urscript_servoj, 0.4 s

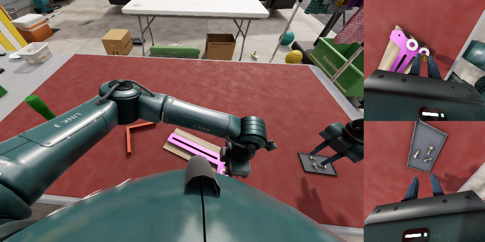R joints 86 80 -109 96 -85 69 74, 379 -447 838, -7 12 -99, -87 -50 0, 30. L joints 73 -7 -99 90 -107 84 9, 310 -129 832, 0 0 -100, -100 0 0, 18. Torso joints 397. Base. Camera 105 7 1319, 63 6 -78, 10 -100 0
servoj([1.5024, 1.3963, -1.9035, 1.6742, -1.4887, 1.2080, 1.2883]) # right
rq_move(185) # right
servoj([1.2713, -0.1302, -1.7259, 1.5660, -1.8662, 1.4577, 0.1640]) # left
rq_move(213) # left
set_torso([0.397])
set_base([0.000, 0.000, 0.0000])

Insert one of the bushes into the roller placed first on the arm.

servoj([1.4437, 1.4539, -1.8787, 1.4974, -1.3138, 1.1467, 1.4810]) # right
rq_move(234) # left
